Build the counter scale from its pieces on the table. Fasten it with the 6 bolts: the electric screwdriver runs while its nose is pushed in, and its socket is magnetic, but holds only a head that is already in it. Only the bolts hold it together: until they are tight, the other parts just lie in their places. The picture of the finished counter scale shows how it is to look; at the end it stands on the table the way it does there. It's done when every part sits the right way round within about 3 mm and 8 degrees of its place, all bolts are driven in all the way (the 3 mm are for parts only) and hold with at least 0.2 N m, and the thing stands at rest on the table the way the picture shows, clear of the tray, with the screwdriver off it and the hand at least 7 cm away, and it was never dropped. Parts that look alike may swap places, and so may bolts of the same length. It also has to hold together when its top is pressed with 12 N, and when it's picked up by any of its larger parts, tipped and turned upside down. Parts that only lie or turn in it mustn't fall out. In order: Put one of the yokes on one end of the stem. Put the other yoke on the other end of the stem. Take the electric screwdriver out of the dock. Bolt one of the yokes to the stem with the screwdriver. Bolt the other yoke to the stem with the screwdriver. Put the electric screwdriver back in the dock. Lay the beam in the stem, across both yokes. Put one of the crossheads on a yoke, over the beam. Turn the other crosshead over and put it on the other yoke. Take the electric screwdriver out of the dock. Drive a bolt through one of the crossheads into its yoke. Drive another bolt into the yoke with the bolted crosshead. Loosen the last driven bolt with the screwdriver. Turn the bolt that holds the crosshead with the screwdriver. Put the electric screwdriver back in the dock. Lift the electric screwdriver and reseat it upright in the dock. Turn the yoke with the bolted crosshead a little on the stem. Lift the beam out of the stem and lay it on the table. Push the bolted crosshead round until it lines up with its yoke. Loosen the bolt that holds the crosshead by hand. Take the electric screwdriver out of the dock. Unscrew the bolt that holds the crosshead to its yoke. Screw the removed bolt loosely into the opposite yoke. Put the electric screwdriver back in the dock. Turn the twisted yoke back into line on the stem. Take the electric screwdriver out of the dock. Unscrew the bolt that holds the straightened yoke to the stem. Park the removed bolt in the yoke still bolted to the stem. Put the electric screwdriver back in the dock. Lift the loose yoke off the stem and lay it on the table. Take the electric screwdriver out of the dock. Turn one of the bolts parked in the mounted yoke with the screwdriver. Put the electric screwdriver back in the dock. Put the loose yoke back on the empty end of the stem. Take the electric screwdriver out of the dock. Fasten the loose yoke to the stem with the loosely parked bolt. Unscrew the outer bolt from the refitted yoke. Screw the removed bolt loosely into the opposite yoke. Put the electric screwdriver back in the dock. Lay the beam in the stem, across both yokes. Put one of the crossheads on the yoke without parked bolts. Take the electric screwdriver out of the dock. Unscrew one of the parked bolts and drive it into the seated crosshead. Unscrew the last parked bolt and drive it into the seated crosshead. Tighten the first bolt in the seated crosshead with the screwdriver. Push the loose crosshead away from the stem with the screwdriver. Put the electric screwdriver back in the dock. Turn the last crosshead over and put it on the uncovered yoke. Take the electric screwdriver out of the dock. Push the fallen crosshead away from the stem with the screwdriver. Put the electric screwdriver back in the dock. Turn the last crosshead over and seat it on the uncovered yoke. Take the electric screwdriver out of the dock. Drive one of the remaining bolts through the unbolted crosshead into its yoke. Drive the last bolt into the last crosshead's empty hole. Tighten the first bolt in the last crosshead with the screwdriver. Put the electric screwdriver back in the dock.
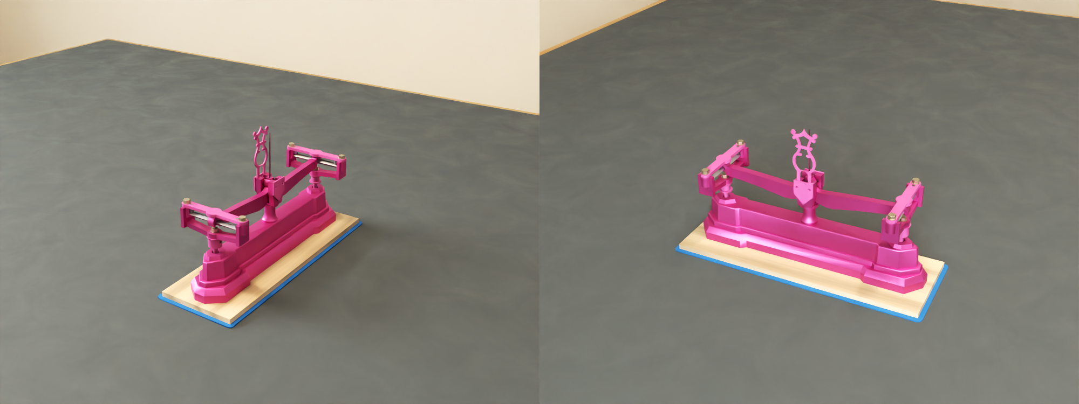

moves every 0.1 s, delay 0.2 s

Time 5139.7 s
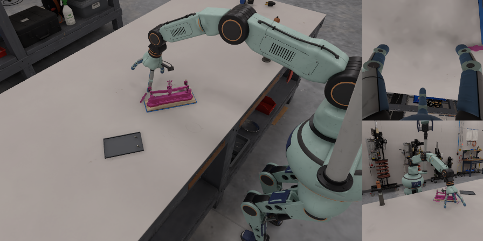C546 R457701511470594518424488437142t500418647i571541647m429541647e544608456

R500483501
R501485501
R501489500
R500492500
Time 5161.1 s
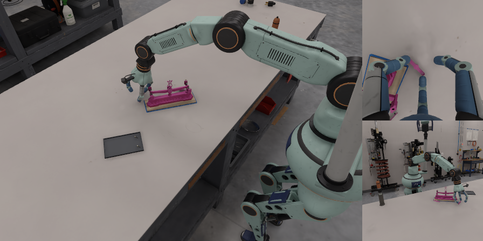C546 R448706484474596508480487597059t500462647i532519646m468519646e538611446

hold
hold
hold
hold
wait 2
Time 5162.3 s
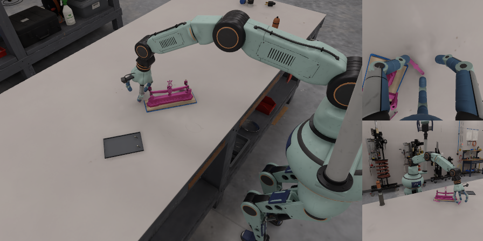C546 R448705484474596508480487597061t500461647i533519647m467519647e538610446

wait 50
Rt500499500i501501500m499500500
R500498500
R500495500t500498500i502501500m498501500
R500490500
R500487501t500497500i503501500m497502500
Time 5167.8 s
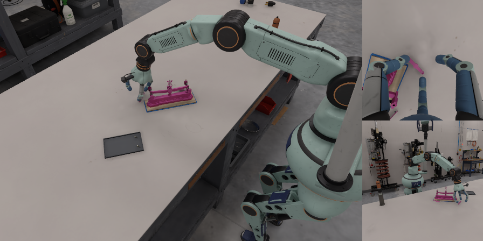C546 R448704484474596508480487597063t500460647i534520647m466520647e538610446

R500485501t500498500i502501500m498501500
R500486500t500498500i502501500m498501500
R500490500
R500493500
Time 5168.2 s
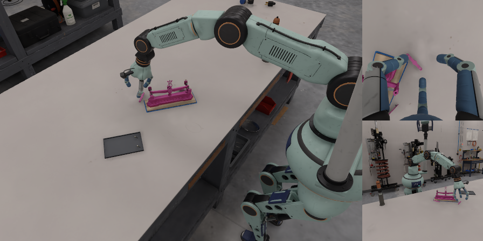C546 R448698484474596508480487597068t500458647i536521647m464521647e539606446

hold
hold
hold
hold
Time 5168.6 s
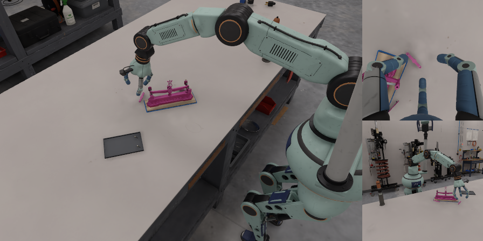C546 R448696484474596508480487597069t500457647i537521647m463521647e539605446

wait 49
Rt500494502i505503502m495503502
Rt500481503i516509503m484509503
Rt500469501i527515501m474515501
Rt500472499i527516498m473516498
Rt500483498i518511497m481511497
Rt500489497
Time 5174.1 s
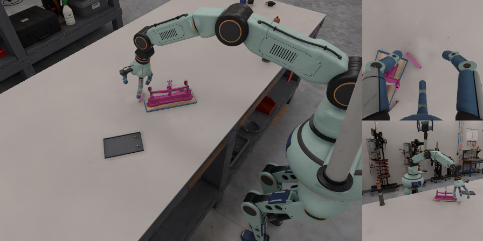C546 R448696484474596508480487597118t500432649i558533650m443533650e539605446

Rt500494498i503502499
Rt500497499
Rt500501500
hold
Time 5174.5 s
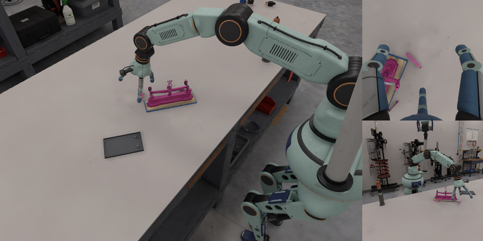C546 R448696484474596508480487597142t500417646i570541647m429541647e539605446

Rt500501500
hold
Rt500503500i497498500m503498500
R502496501500502500500t500512500i490494500m511494500
R504490503499504500500t500512500
R509482507498506499500t500510500i492495499m508495499
R515476512497509498500t500506500i491495499m508495499
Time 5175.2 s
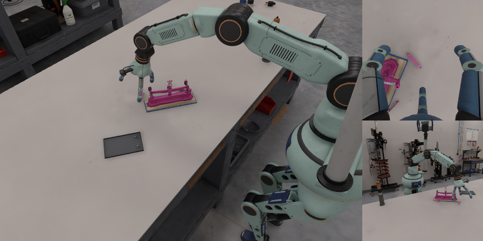C546 R449695485474596508482487597130t500427647i563537647m437537648e540603446

R521471516496512497500t500505500i491495500m509495500
R526467519496514496500t500505500i490494500m510494500
R529468522497514496500t500506500i490494500m510494500
R530471523497514497500t500507500i490494500m510494500
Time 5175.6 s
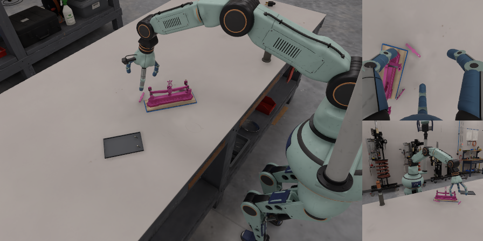C546 R457684491478597507497492600108t500436647i553530647m447531647e545594448

R532473524497513497500t500508500i490494499m510494500
R534473526497513496500t500508500i490494495m510494496
R535476527497514496500t500508500i490494491m510494491
R536480527498515496500t500508500i488493488m512494487
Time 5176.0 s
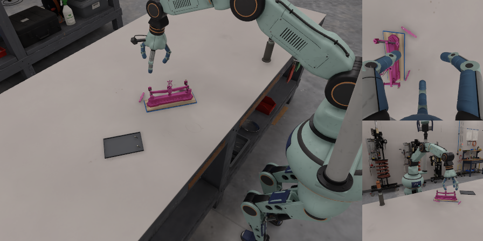C546 R470671501484599507517496598083t500445647i540523646m459523647e552585452

R537484528497517496500t500511495i490494491m510495490
R536487528496518496500t500512492i491495495m509495495
R532494526496517495500t500512489i492495498m509495498
R527500523496516494500t500513490i495497499m505497499
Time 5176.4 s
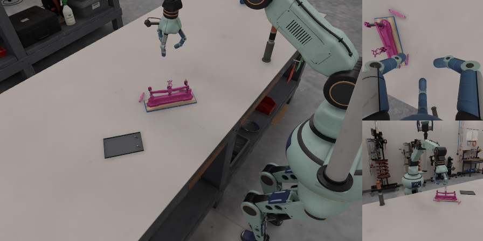C546 R487663513491599505541499591053t500458644i526515634m474515634e559580457

R519505516497513495500i496498500m504497500
R511506509498509497500t500507497
R506504504499505498500t500505499
Rt500505500
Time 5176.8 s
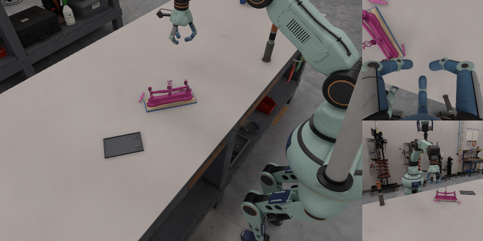C546 R497662521498600501558500581034t500471633i520511633m480512633e560583462

Rt500504501
Rt500503499i497498498m503499498
Rt500504498i494497497m506497497
Rt500501500i500501500m500501500
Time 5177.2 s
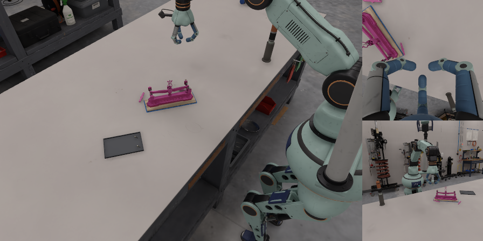C546 R498663522500600500562500579027t500478633i519511633m482510633e560585463

Ri502501501m498501501
hold
B500503500
B500507500
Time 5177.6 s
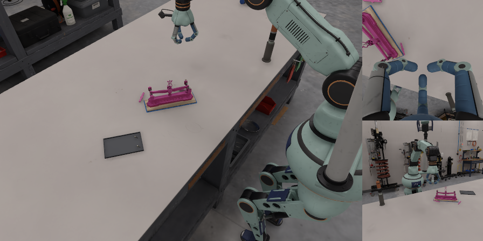C546 R498663522500600500562500579024t500480632i517510632m483510632e560585463

R499500499 B500513500
B500518500
B500523500
B500527500
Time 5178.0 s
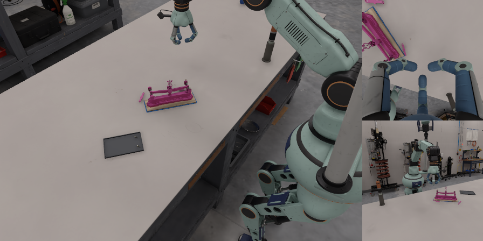C546 R496663519500600500562500579025t500479633i518510632m482510632e557585459

B500530500
B500533500
B500535500
B500535500
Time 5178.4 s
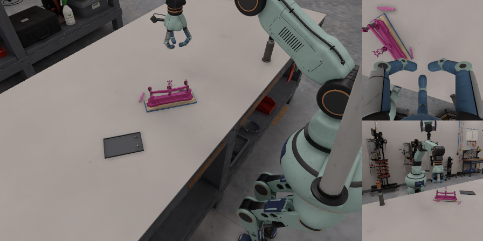C546 R488663509500600500562500579025t500479633i518510632m482510632e549585448

B500535501
B500534501
B500532500
B500530500
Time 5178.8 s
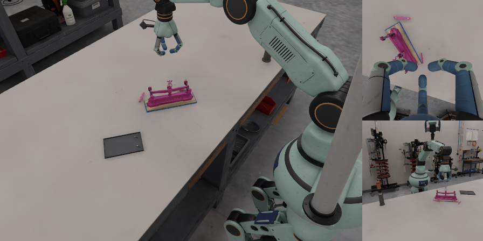C546 R479663496500600501562500579025t500479633i518510632m482510632e540585436

B500527500
B500522500
B500517500
B500512500
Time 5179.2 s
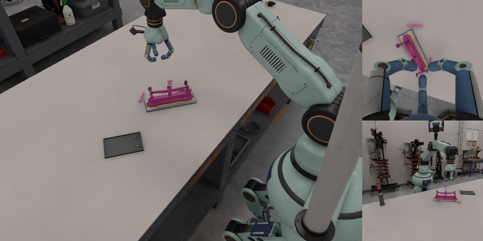C546 R471663486500600501562500579025t500479633i518510632m482510632e533585426

B500506500
B503503500
B514505500
B528509500
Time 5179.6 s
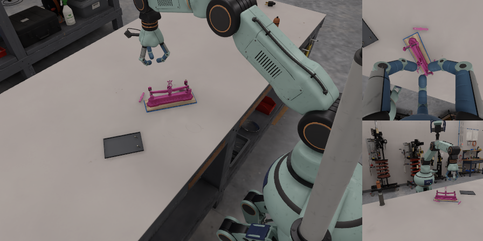C546 R469663482500600501562500579025t500479633i518510632m482510632e531585423

B537512500
B536511500
B525508500
hold
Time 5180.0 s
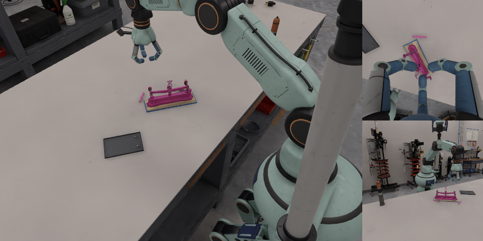C546 R458663486500600501562500579025t500479633i518510632m482510632e521585427

hold
hold
hold
hold
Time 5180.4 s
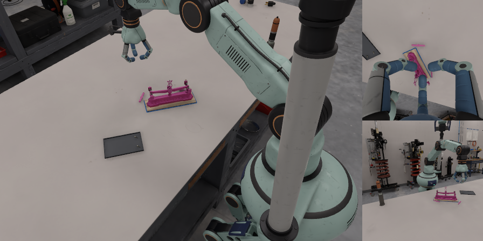C546 R453663488500600501562500579025t500479633i518510632m482510632e515585429

hold
hold
hold
hold
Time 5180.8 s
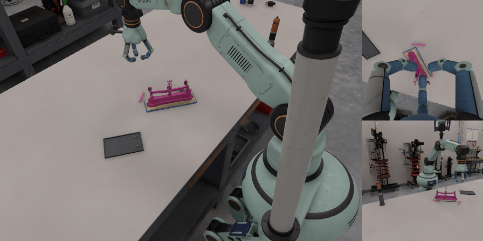C546 R452663488500600500562500579025t500479633i518510632m482510632e515585429

hold
hold
hold
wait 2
R500504500
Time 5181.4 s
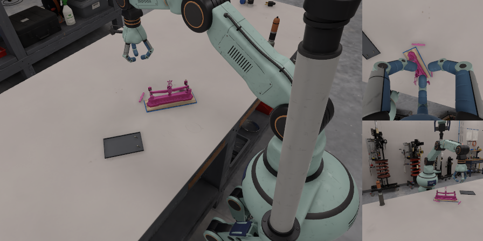C546 R452663488500600501562500579025t500479633i518510632m482510632e515585429

R500509500
R499517500
R499524500
R499532500499500499500
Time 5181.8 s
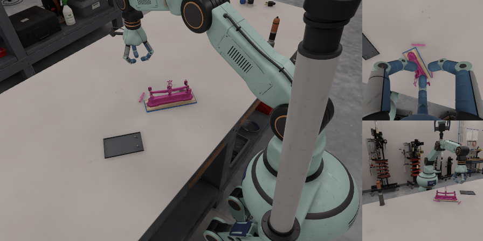C546 R452666488500600501562500579025t500479633i518510632m482510632e514585429

R499538500
R499542500
R500542500
R500539500
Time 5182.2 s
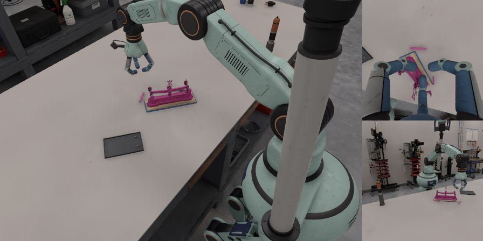C546 R452681488501600499562500579025t500479633i518510632m482510632e512592431

R500534500
R500526500
R499517500501500501500
R499508500
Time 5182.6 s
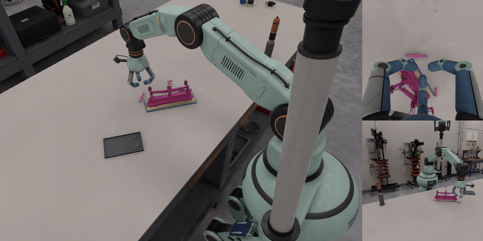C546 R452699488501600499562500579025t500479633i518510632m482510632e509601433

R500503500
hold
hold
R500500500
hold
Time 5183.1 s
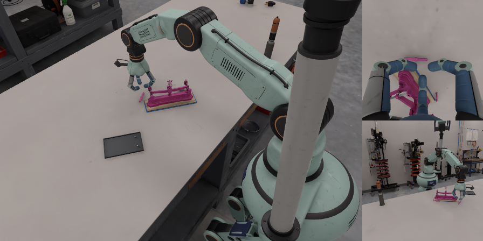C546 R452701488500600500562500579025t500479633i518510632m482510632e509602433

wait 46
R500501500
R500505500
R500509500
R500514500
R499517501
R499517501
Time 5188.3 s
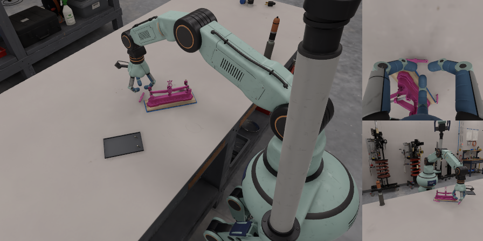C546 R452704488500600500562500579025t500479633i518510632m482510632e509603434

R500515500
R500511500
R500508500
R500506500
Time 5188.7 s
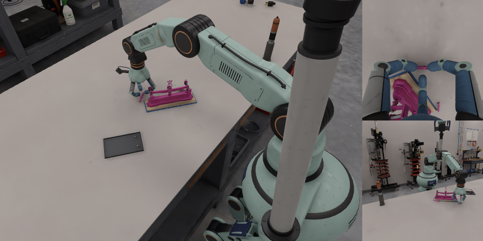C546 R451711488500600500562500579025t500479633i518510632m482510632e508609435

R500505500
R500504500
R500504500
hold
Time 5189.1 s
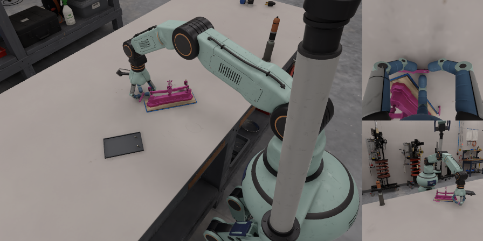C546 R451713488500600500562500579025t500479633i518510632m482510632e508611435

hold
hold
hold
hold
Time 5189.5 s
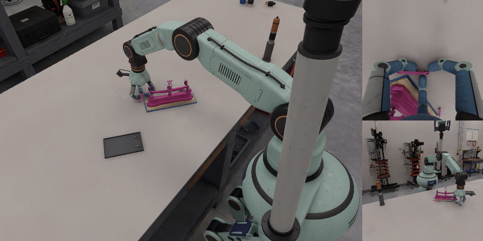C546 R451714488500600500562500579025t500479632i518510632m482510632e508611435

hold
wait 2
Rt500501500i499500500m501499500
Rt500503499i497498499m503498499
hold
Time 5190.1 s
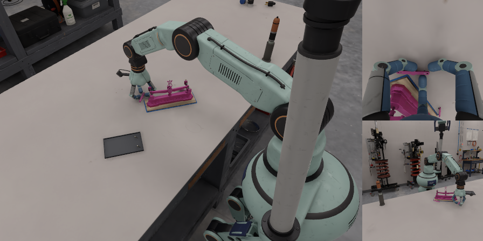C546 R451714488500600500562500579025t500480632i518510632m482510632e508611435

Rt500502499
Rt500502499i498499499m502499499
hold
Rt500501500
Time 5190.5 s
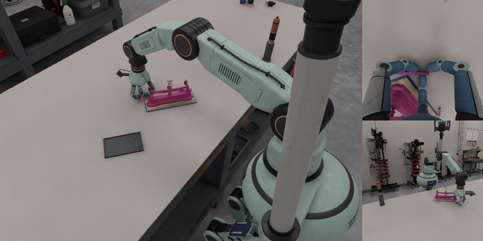C546 R451714488500600500562500579018t500483631i515508631m485508631e508611435

hold
Rt500501500i499499500m501499500
hold
hold
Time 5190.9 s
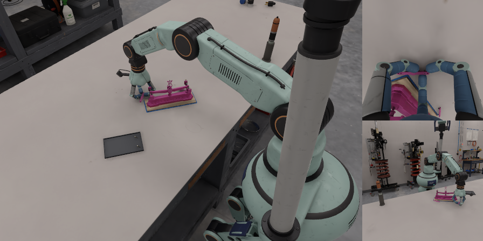C546 R451714488500600500562500579016t500484631i514508631m486508631e508611435

Rt500501500i499500500m501500500
hold
Rt500501500
Rt500501500i499499500m501499500
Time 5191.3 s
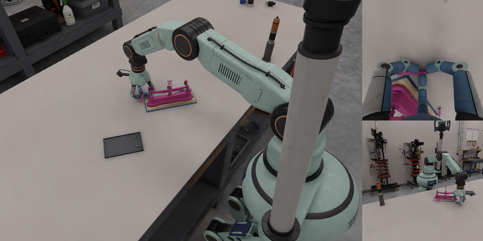C546 R451714488500600500562500579014t500485631i513507631m487507631e508611435

hold
Rt500501500m502499500
Ri498500500
Rt500501500
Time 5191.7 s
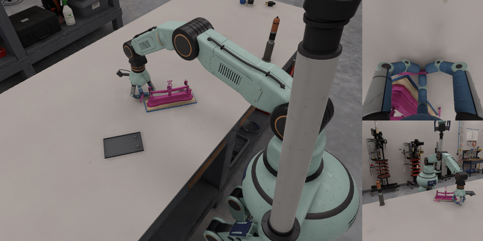C546 R451714488500600500562500579013t500486631i513507631m487507631e508611435

Rm502499499
Rt500501500i498499499
hold
hold
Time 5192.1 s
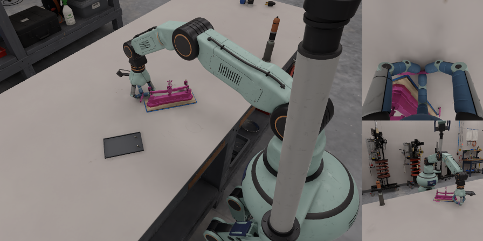C546 R451714488500600500562500579011t500487631i512507631m488507631e508611435

hold
Rt500502499i497499498m503498498
R500499500m504498498
R500498500
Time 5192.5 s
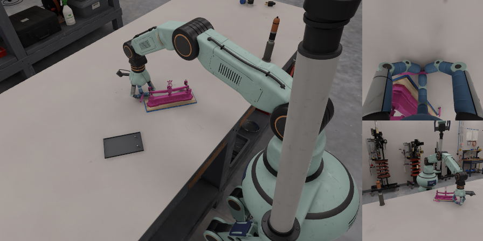C546 R451714488500600500562500579011t500487631i511506631m488507631e508611435

R500496500t500502500i497499499m504498498
R500495500
R499494500t500502500i498499500m504498498
R499494500i498499500
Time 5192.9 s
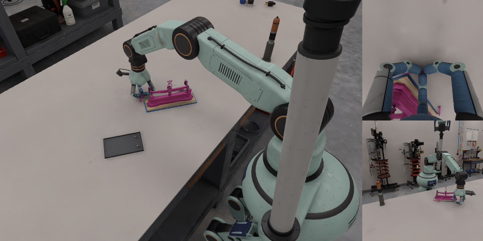C546 R452713488500600500562500579007t500489631i509505629m489507631e508610435

R500496500t500502499m505497497
Ri498500499
hold
hold
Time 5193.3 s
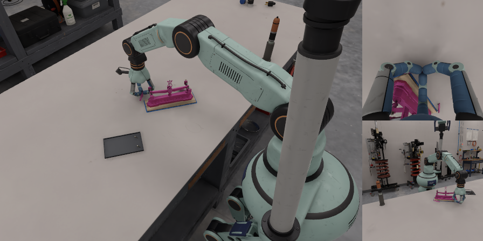C546 R451711488500600500562500579005t500490630i508504630m489507632e508609435

Rt500501500i498500500
Rm505497497
Rt500501500
hold
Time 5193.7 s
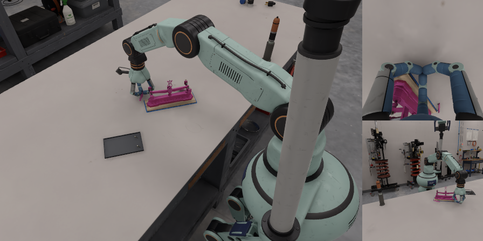C546 R451711488500600500562500579004t500491630i508504629m490506632e508609435

Rt500502500i498500500
hold
Ri497499499m505497496
Rm506496496
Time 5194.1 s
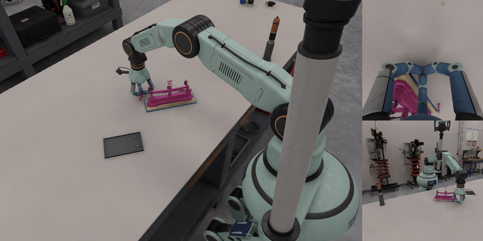C546 R451711488500600500562500579003t500492631i507503630m490506632e508609435

Rt500502499
hold
hold
hold
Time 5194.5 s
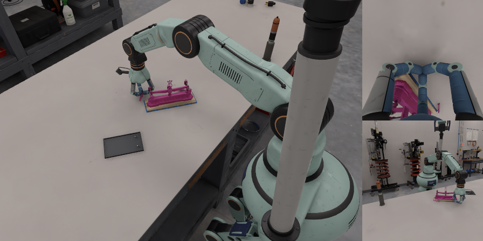C546 R451711488500600500562500579003t500492631i507503630m490506633e508609435

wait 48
R499500500
R497500498
R496500496
R494500495
R493500494
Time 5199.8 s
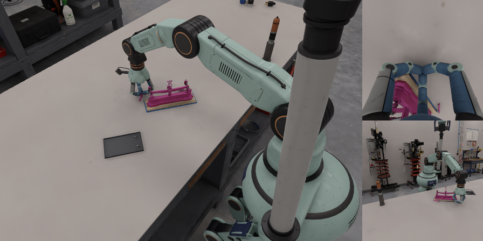C546 R451711487500600500562500579003t500492631i507503630m490506633e507609434

R492500492
R491500491
R490500489
R489500487
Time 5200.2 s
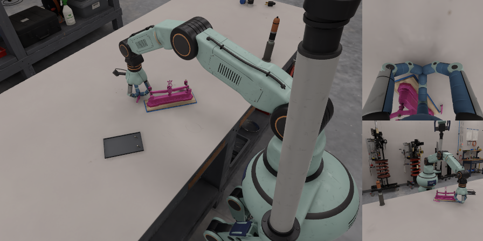C546 R447711484500600500562500579003t500492631i507503630m490506633e506610432

R488500485
R489500484
R490500484
R491500484
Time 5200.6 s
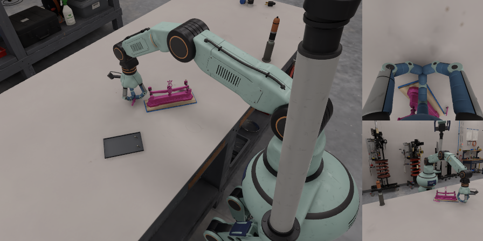C546 R443711478500600500562500579003t500492631i507503630m490506633e503609429

R494500482
R498500480499500500500
R500500480
R501500481
